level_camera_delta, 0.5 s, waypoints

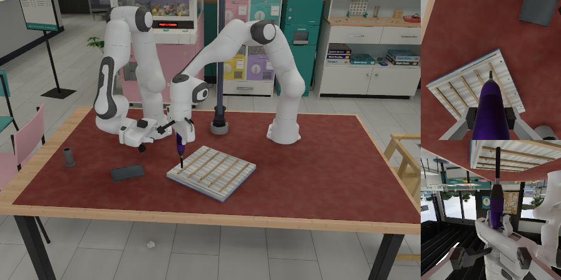R -244 766 1320, 95 10 -31, 31 0 95, 70. L -129 775 1301, -4 100 -2, -50 0 87, 35. Camera 973, 0 51 86, 100 0 0

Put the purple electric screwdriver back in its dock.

R599508441500476499500 L564475457500553500490
